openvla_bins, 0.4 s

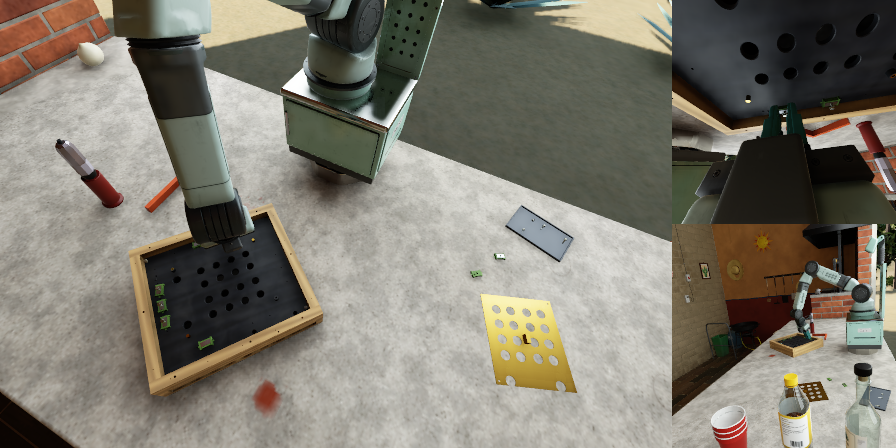R -230 21 656, -25 15 96, -89 34 -29, 12. Camera 644, 6 -54 -84

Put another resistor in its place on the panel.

161 118 105 117 122 131 46
